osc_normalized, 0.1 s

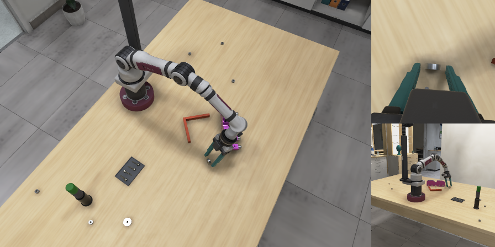R 487 -125 36, -22 -38 -90, -87 50 0, 46. Camera 629 -577 1158, -25 43 -87, 86 51 0

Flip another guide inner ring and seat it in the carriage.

[-0.006, -0.008, 0.003, 0.148, -0.090, 0.002, -0.15]
